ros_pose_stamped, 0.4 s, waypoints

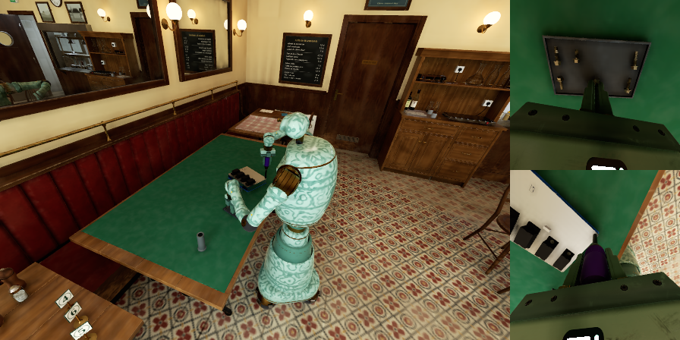R 341 -342 182, 0 1 -100, -86 -50 0, 37. L 418 94 15, 0 0 -100, -89 46 -1, 4. Base. Camera -81 1052 996, 30 -80 -52, -93 -37 4
right_pose: {position: {x: 0.3406, y: -0.3422, z: 0.1824}, orientation: {x: -0.867, y: 0.499, z: 0.001, w: 0.002}}
right_gripper: {position: 0.0372}
left_pose: {position: {x: 0.4183, y: 0.0940, z: 0.0150}, orientation: {x: -0.519, y: 0.855, z: -0.003, w: 0.001}}
left_gripper: {position: 0.0038}
base: {forward: 0.0000, left: 0.0000, turn_left: 0.000}

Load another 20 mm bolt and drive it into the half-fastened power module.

right_pose: {position: {x: 0.3405, y: -0.3428, z: 0.1789}, orientation: {x: -0.866, y: 0.500, z: 0.000, w: 0.001}}
right_gripper: {position: 0.0273}
left_pose: {position: {x: 0.4187, y: 0.0940, z: 0.0147}, orientation: {x: -0.519, y: 0.855, z: -0.003, w: 0.000}}
left_gripper: {position: 0.0005}
base: {forward: 0.0000, left: -0.0002, turn_left: 0.000}
